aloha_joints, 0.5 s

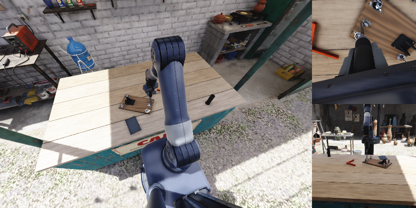R joints 1 46 88 5 37 -21, 559 4 943, 15 5 -99, -29 96 1, 33. Torso joints 590. Base. Camera 10 131 1604, 54 -18 -82, -31 -95 0
[0.016, 0.807, 1.530, 0.084, 0.650, -0.370, 0.30, 0.590, 0.000, 0.000, 0.000]

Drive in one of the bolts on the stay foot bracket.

[0.017, 0.830, 1.533, 0.087, 0.624, -0.375, 0.00, 0.590, 0.000, 0.000, 0.000]
